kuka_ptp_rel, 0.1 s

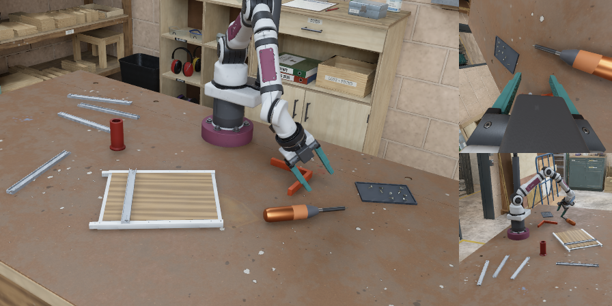R joints -44 48 91 27 66 -57, 212 401 81, -46 37 -81, 64 -49 -59, 60. Camera 1260 739 690, -77 -44 -46, -52 85 6

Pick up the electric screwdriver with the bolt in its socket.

PTP_REL {A1 1.47, A2 0.60, A3 -0.15, A4 0.37, A5 1.84, A6 3.68}
